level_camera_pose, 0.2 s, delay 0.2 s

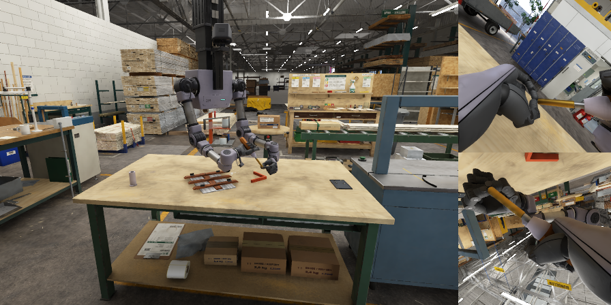R 179 346 1478, 85 -52 6, 18 40 90, 0, tips 35 62 104, 21 37 69, 5 36 69, -11 31 65, -25 29 62. L 200 484 1435, -80 20 -57, -58 3 82, 0, tips 15 -42 107, 21 -52 109, 5 -44 68, -11 -41 61, -27 -38 55. Base. Camera 1384, 0 26 97, 100 0 0
R545587620585448506518540590000t500500500i500500500m500500500r500500500l500500500 L550621609420520443442503582000t500500500i500500500m500500500r500500500l500500500 B500500500

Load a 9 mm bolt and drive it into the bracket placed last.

R545586620586449506517539590000t499503498i501510488m500510489r499511487l498510482 L551622608421521443442503582000t502499499i500504497m500500499
